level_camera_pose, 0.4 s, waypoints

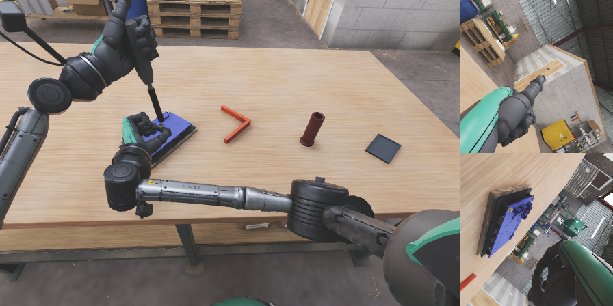R -146 367 394, 52 15 84, -85 17 49, 0, tips 18 40 106, 19 54 107, 6 45 63, -10 43 56, -22 42 51. L -113 153 428, 94 -19 28, 29 1 -96, 0, tips 67 -95 80, 21 -39 73, 5 -33 68, -11 -32 67, -29 -43 74. Base. Head -18 42. Camera 517, 3 76 65, 100 -4 0
R464592349552515584415517549000t500500500i500500500m500500500r500500500l500500500 L472538357594481528529501404000t500500500i500500500m500500500r500500500l500500500 B500500500 E500500

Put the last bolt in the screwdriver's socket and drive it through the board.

R464591349550504586414516549000t501513491i503488491m500500501l501499501 L472538357595482526527501404000t498499500i500500497m501498496r500498496l500500499
